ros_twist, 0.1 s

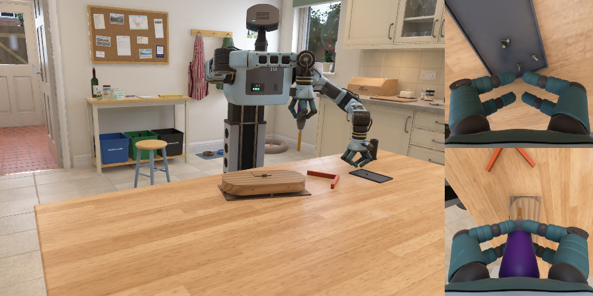R 531 -40 1014, 1 -1 -100, 100 -9 1, 6, tips 19 -10 108, 19 12 108, -19 14 109, -19 -13 108. L 447 308 777, 2 0 -100, -10 -99 -1, 8, tips 19 12 109, 19 -12 109, -19 -12 109, -19 12 109. Base. Camera 1640 -727 1228, -92 31 -25, 32 95 2

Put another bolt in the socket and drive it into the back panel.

right_twist: {linear: {x: 0.000, y: 0.000, z: 0.000}, angular: {x: 0.00, y: 0.00, z: 0.00}}
right_gripper: {position: 0.000}
right_thumb: {thumb_x: 0.000, thumb_y: 0.000, thumb_z: 0.000}
right_index: {index_x: 0.000, index_y: 0.000, index_z: 0.000}
right_middle: {middle_x: 0.000, middle_y: 0.000, middle_z: 0.000}
right_ring: {ring_x: 0.000, ring_y: 0.000, ring_z: 0.000}
left_twist: {linear: {x: 0.000, y: 0.000, z: -0.040}, angular: {x: 0.00, y: 0.00, z: 0.00}}
left_gripper: {position: 0.008}
left_thumb: {thumb_x: 0.000, thumb_y: 0.000, thumb_z: 0.000}
left_index: {index_x: 0.000, index_y: 0.000, index_z: 0.000}
left_middle: {middle_x: 0.000, middle_y: 0.000, middle_z: 0.000}
left_ring: {ring_x: 0.000, ring_y: 0.000, ring_z: 0.000}
cmd_vel: {linear: {x: 0.000, y: 0.000}, angular: {z: 0.00}}
